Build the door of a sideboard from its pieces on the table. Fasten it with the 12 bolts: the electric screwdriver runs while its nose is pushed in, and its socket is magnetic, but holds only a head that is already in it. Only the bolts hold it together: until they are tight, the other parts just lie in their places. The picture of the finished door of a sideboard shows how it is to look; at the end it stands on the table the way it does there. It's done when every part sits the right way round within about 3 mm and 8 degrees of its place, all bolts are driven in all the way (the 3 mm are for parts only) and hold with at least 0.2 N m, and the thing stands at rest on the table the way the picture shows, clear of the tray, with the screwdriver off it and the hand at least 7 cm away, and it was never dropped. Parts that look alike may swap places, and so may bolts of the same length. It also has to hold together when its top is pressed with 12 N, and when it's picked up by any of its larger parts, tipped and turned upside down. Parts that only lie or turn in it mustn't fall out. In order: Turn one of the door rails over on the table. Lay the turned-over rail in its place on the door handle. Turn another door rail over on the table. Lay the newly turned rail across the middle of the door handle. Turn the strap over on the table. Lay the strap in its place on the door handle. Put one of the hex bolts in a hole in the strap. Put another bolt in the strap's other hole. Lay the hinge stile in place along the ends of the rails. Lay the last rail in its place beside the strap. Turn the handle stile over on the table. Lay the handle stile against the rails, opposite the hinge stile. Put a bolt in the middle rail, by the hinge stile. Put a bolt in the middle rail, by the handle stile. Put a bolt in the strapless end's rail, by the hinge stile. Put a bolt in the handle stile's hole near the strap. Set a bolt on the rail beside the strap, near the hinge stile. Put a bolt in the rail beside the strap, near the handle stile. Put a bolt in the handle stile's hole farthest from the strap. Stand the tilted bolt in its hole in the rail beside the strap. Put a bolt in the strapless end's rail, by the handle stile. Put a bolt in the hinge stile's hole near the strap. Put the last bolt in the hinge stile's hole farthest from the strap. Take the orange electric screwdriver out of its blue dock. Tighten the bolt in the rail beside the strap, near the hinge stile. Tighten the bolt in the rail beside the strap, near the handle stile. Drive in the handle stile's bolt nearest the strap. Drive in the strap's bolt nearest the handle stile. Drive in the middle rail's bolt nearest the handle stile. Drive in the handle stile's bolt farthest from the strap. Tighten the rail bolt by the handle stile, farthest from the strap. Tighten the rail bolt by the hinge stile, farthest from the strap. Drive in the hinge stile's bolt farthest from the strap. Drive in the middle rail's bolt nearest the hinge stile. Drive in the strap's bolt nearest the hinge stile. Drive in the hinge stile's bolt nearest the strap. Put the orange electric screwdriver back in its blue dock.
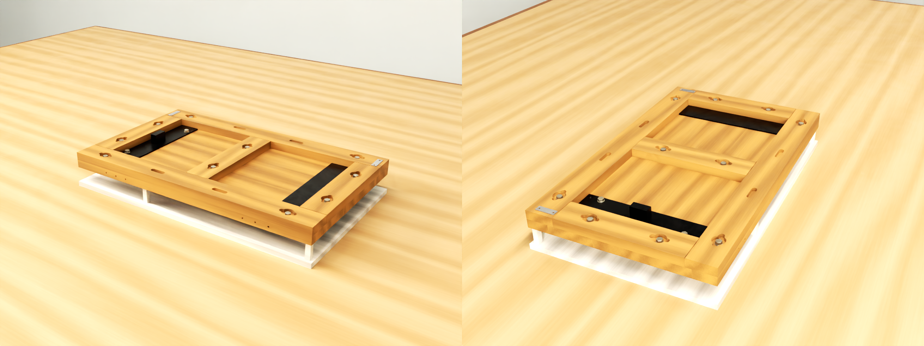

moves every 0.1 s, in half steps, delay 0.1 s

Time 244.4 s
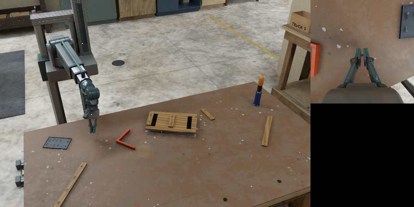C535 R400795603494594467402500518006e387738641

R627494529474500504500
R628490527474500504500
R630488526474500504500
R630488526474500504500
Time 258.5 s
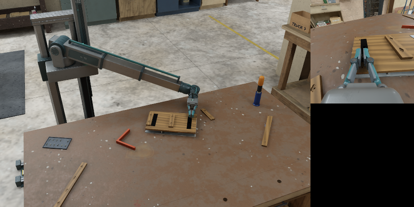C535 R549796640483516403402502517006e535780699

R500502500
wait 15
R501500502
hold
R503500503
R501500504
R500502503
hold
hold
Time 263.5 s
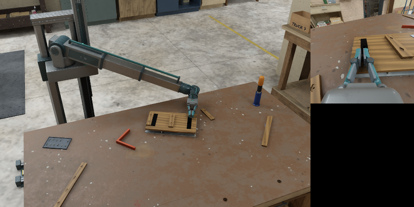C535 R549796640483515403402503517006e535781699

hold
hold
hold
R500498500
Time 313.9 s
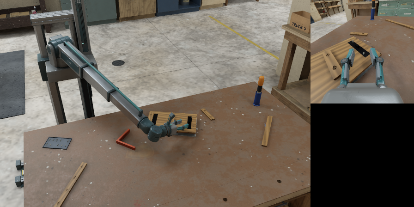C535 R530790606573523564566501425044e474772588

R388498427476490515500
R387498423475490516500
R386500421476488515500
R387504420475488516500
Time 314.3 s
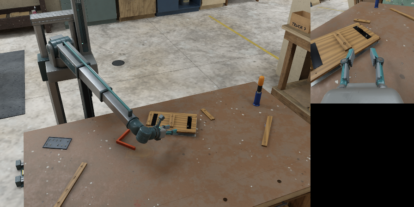C535 R511789593566539564570496429044e460764577

R386506421476488515500
R388510424475488516500
R388514427475488516500
R389514429475490516500
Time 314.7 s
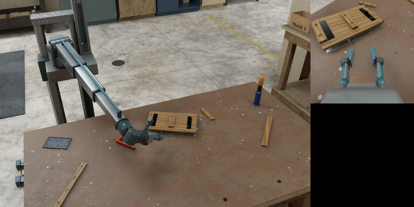C535 R492791580558553562575493435044e447757566

R389508429476490515500
R391500424476490515500
R393496423475488516500
R393498420475488516500
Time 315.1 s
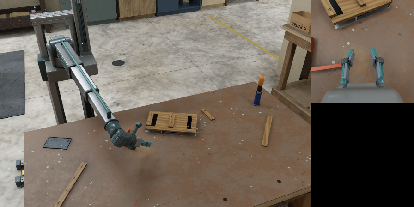C535 R473792567549566556580491441044e435752558

R391502422475488516500
R389504421475490516500
R387502423475490516500
R387502423475490516500
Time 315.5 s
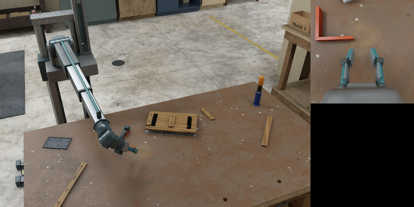C535 R452792552538580547585490448044e420744548

R389502421477488517500
R391504422477488517500
R392506419476488515500
R390506420475490516500
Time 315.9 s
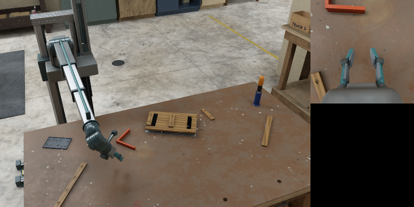C535 R436792540529587539588491454044e412741542

R386506421475490516500
R387506423475490516500
R387506423475488516500
R389506421475488516500
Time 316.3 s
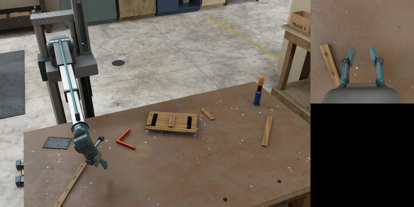C535 R417793527519594527592493461044e400738536

R389504419475490516500
R391502422475490516500
R393500423475490516500
R393498426476490515500
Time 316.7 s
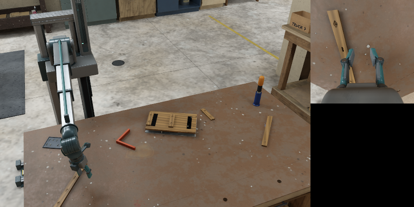C535 R396794512508599512595497469044e386736529

R401498432478490514500
R417500445483492511500
R442500463487494509500
R468500480
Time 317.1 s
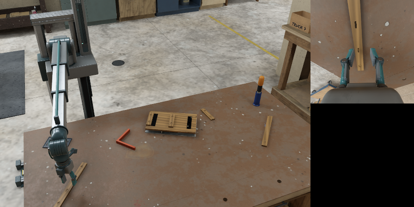C535 R382794502501600502596500474044e376736525

hold
hold
R500500500
hold
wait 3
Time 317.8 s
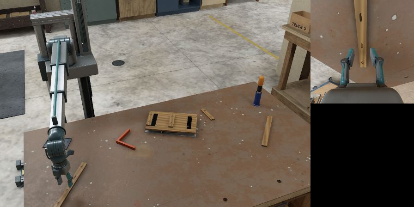C535 R380793501499600500597501474044e375735525

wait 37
R500506500
R500524503
R501542504
R501552504
R501550504
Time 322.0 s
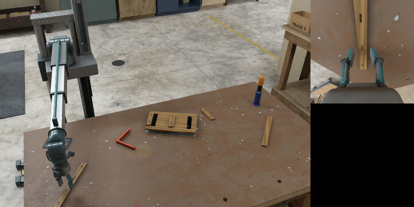C535 R380798501499600500597501474044e375738525

R500540503
R500528500
hold
hold
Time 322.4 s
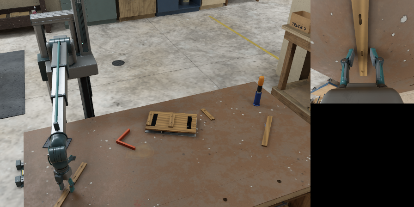C535 R380804501499600500597501474044e375745526

R500502500
R498500501500500500477
hold
R500500500
hold
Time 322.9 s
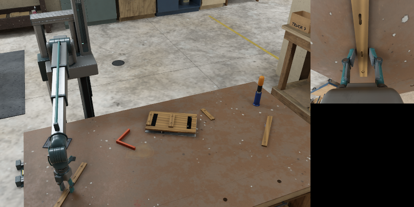C535 R380805501499600500597501474032e375746526

hold
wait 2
R500500500500500500490
hold
hold
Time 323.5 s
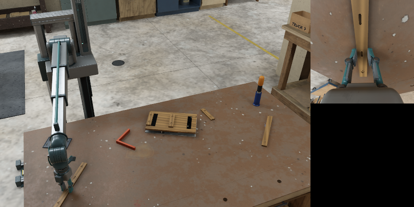C535 R380805501499600500597501474028e375746525

hold
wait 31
R500496500
R497480500
R497460500
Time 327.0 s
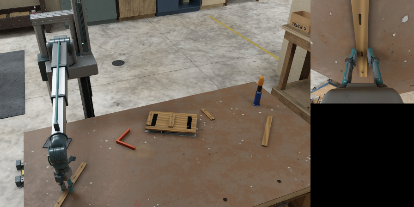C535 R380804501499600500597501474028e375745526

R497436500
R499426498
R498430501
R498448504
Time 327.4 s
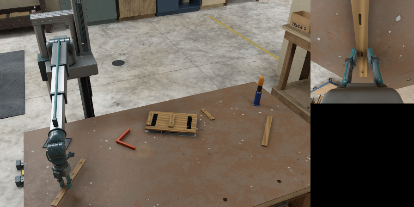C535 R379796501499600500597501474028e375738526

R498470504
hold
hold
hold
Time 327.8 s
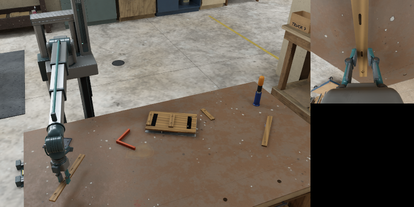C535 R379789502499600500597501474028e374732526

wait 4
B500501500
B500504500
B500508500
B500513500
